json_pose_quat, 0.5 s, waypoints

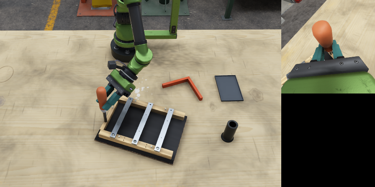R 447 -76 148, 50 -65 -56, -79 -61 0, 29. Camera 1101 52 983, -64 1 -77, 1 100 0
{"arm": {"position": [0.447, -0.076, 0.148], "rotation": [0.205, 0.793, -0.391, 0.420], "gripper": 0.029}}

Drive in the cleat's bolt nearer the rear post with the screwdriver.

{"arm": {"position": [0.446, -0.076, 0.144], "rotation": [0.203, 0.796, -0.392, 0.415], "gripper": 0.000}}
